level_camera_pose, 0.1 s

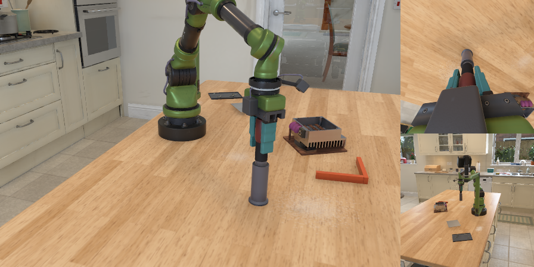R 140 336 793, 0 100 0, -40 0 91, 35. Camera 485, 0 36 93, 100 0 0
R535584448500600500460500591035

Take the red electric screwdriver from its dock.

R535583448500600500459500591000
